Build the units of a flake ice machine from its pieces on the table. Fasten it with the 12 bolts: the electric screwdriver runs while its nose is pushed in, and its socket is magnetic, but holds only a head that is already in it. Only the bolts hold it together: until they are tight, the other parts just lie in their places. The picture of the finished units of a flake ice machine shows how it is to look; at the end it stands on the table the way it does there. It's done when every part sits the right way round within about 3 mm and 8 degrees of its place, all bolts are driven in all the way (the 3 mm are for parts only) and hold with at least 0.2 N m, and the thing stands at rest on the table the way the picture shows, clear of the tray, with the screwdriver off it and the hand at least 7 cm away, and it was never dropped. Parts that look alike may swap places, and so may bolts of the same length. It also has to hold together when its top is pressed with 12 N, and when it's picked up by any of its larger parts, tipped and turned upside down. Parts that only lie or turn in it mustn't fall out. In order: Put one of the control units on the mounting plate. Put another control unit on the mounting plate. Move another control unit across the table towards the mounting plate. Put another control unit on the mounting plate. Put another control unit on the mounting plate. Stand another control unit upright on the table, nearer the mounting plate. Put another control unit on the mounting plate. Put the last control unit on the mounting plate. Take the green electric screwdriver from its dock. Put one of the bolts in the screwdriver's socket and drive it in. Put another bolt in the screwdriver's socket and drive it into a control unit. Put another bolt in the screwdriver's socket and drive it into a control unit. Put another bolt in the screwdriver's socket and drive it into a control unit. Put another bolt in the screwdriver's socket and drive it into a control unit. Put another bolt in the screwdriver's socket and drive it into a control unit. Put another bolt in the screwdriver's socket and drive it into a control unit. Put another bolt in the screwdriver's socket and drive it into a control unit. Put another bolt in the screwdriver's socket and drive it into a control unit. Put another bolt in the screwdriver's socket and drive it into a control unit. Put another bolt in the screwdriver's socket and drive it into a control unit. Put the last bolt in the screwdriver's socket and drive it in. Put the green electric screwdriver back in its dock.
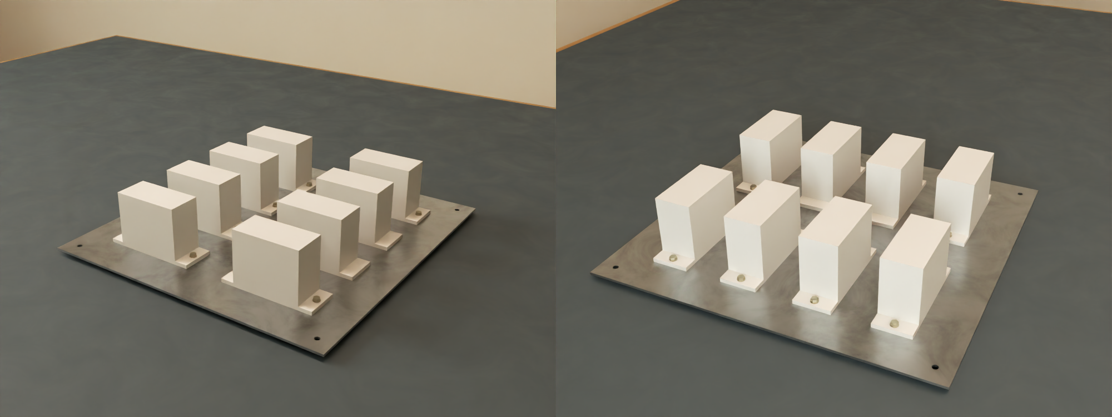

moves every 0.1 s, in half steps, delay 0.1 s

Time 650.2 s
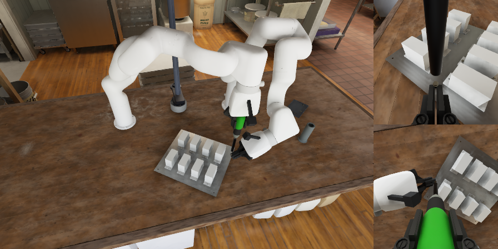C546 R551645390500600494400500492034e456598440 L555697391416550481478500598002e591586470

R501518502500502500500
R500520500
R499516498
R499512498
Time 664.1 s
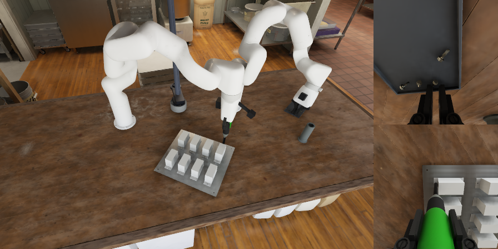C546 R546670414505600497458500409034e443586447 L663712482474595481560500420008e602583508

R502498499 L502506499
R504498499 L500504500
R504498505 L499502498
R501498504
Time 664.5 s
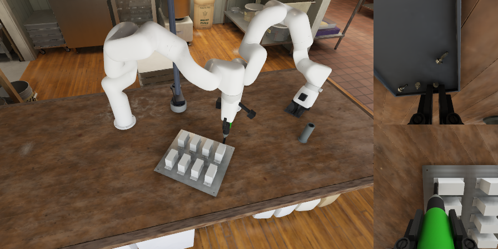C546 R546670414505600498458500409034e444587447 L663712481474595481560500420008e603583508

R497498502
hold
R499500498
R502500499
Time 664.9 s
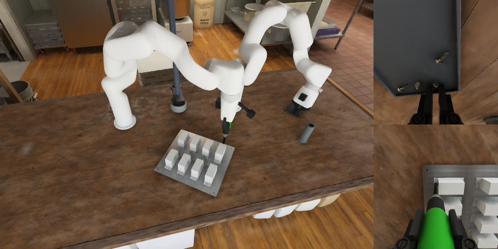C546 R546670414505600497458500409034e443586447 L663713481474595481560500420008e603583508

R502500499
hold
hold
hold
hold
hold
hold
hold
hold
L500502500
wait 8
R500500500 L500502500500500500495
R500502500
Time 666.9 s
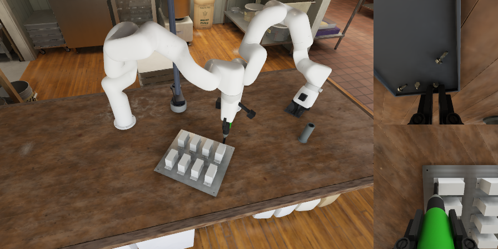C546 R546670414505600498458500409034e443587447 L663713481474595481560500420008e603583508

R501504502
R504504502
R501502502
R496504501
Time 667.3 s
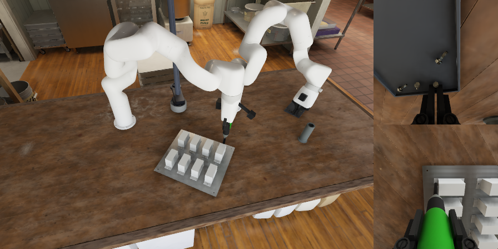C546 R547671414505600497458500409034e444587447 L663713481474595481560500420003e603583508

R493504501
R498504497
R500504497
R504504499
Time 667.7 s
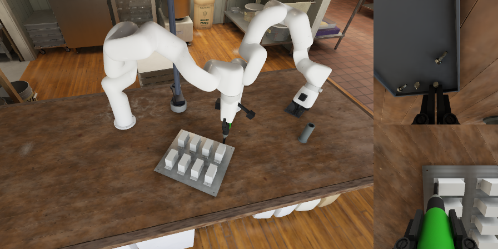C546 R546671414506600498458500409034e443586447 L663713481474595481560500420002e603583508

R504506502
hold
hold
R500504500
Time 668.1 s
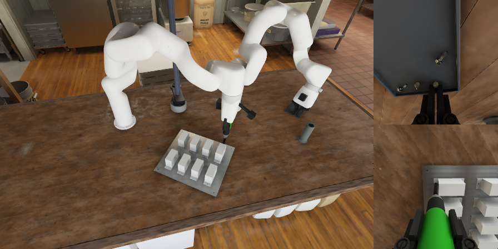C546 R547671414505600497458500409034e444587447 L663713481474595481560500420002e603583508

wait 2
R498506501 L497486500
R497510500 L496464498500502500500
R497512500 L483450485499520498500
R497512500 L459450466500540500500
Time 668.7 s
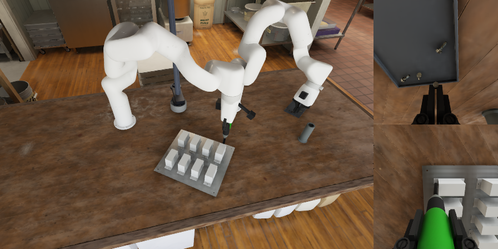C546 R546671414505600497458500409034e444587447 L663708481474595481558500419002e600582507

R498512501 L439456451501556502500
L435464449501562502500
R500512500 L427468445500566500500
L427468442500568500500
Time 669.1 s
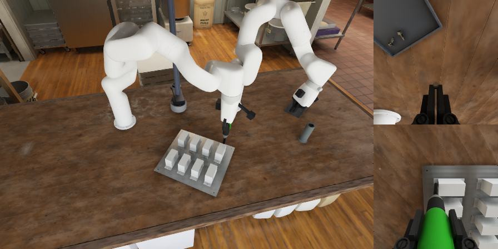C546 R546672414505600497458500409034e444587447 L650699471469595494520500402002e588578500

L426470441500568500500
R497512500 L426476444502566499500
L429484444499566496500e431500480
L432492444496566495500
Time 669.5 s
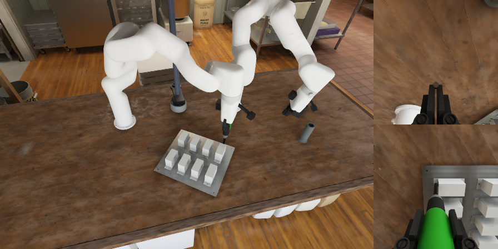C546 R546672414505600497458500409034e444587447 L634693458472595510469501405002e574577495

L432496444495566494500
R498512501 L434496445495564494500
L435496442494566495500
L436498443492564496500e455508510
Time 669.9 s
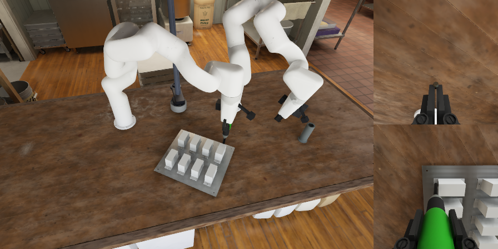C546 R546672414505600497458500409034e444587447 L619692446484597518427500432002e560578493

L436500443488562494500
L433502440482562493500
R498512501 L435504442478562494500
L437502445475560497500
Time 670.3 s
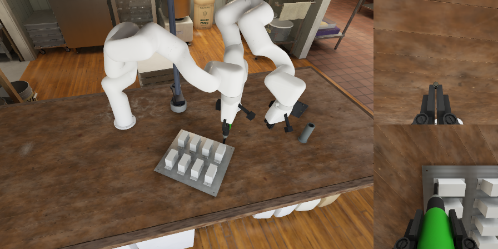C546 R546672414505600497458500409034e444587447 L605692433496599513404500474002e550579497

R498514501 L436502446472562499500
L438502447471560502500
L437504445472560506500e516496521
L439504444472558509500
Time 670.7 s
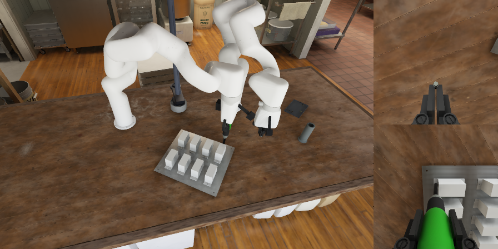C546 R546672414505600497458500409034e444587447 L591692421499600495402500520002e548580505

R499512498 L439506444467556516500
L444508447463552521500
R498514501 L449512454462548527500
R498514501 L450512455463546531500
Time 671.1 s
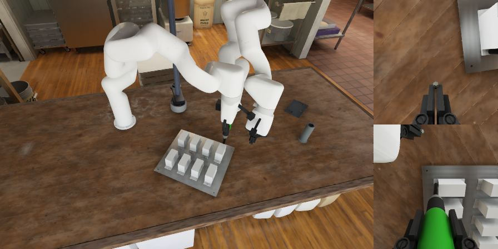C546 R546673414505600498458500409034e444587447 L577694409480595474420499559002e557578505

L450510458466544534500
L447508458468546537500
L448506459472546539500
L449506461476544541500
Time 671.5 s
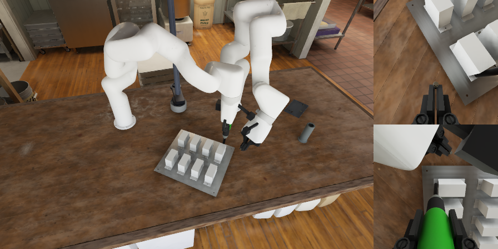C546 R546673414505600497458500409034e444587447 L565696400448578466445500584002e570577494

L457506465482540539500
R497514500 L467506470487534535500
L479502476492526529500e566536441
L484502482494520522500
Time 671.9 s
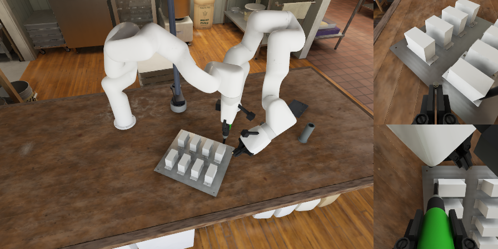C546 R546673414505600497458500409034e444587447 L556697393421557476471500596002e585582477

L491500489497512512500
R500514500 L496502495
hold
R498514501 L503502500
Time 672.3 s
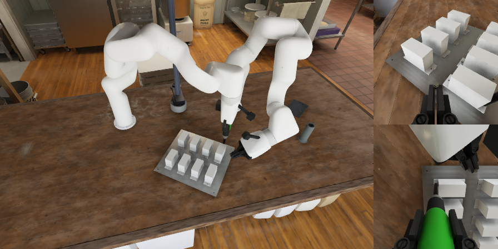C546 R547673414505600498458500409034e444587446 L554697391416550481479500598002e592586471

R497514500
hold
R497514500
hold
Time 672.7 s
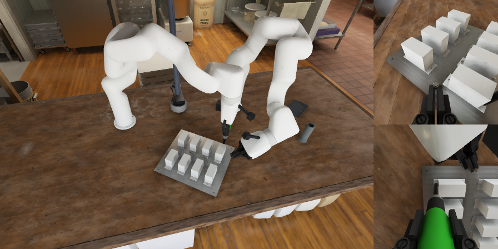C546 R546673414505600498458500409034e444587446 L554697391416550481478500598002e592586471

hold
hold
hold
hold
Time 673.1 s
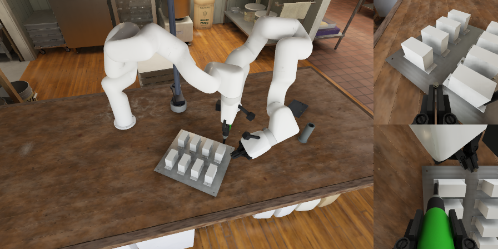C546 R546673414505600498458500409034e444587447 L555697391416550481478500598002e592586471

hold
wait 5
R497506500
R497500500
R497492500
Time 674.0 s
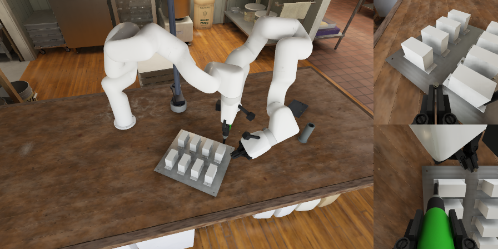C546 R546673414505600498458500409034e444587447 L555697391416550481478500598002e592586471

R498484501
R500474500
R500464500501500502500
R501470502
